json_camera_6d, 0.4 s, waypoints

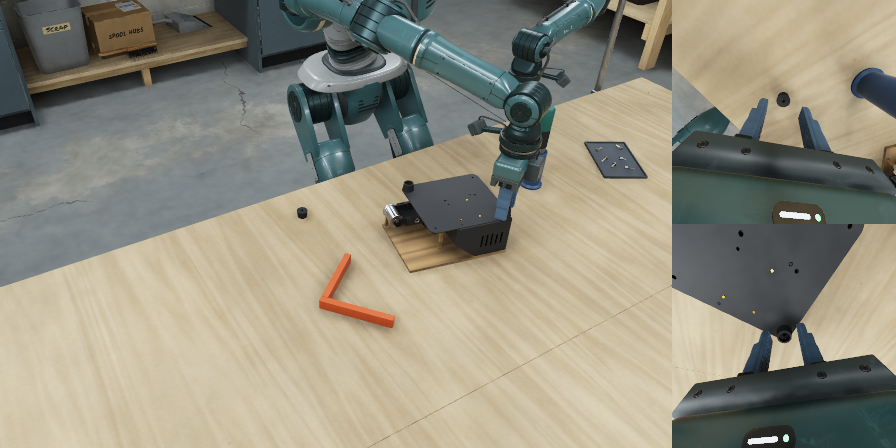R 310 -32 1148, 0 78 63, 50 -54 67, 36. L 409 -212 1450, 0 78 62, -26 60 -76, 44. Base. Camera 794, 0 -78 -63
{"right": {"position": [0.310, -0.032, 1.148], "rotation": [-0.866, -0.318, 0.387, 0.501, -0.543, 0.674], "gripper": 0.036}, "left": {"position": [0.409, -0.212, 1.450], "rotation": [0.966, 0.162, -0.203, -0.259, 0.600, -0.757], "gripper": 0.044}, "base": [0.000, 0.000, 0.000]}

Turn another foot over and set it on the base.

{"right": {"position": [0.309, -0.045, 1.137], "rotation": [-0.866, -0.317, 0.387, 0.500, -0.543, 0.675], "gripper": 0.036}, "left": {"position": [0.410, -0.202, 1.459], "rotation": [0.966, 0.162, -0.203, -0.259, 0.600, -0.757], "gripper": 0.044}, "base": [0.000, 0.000, 0.000]}
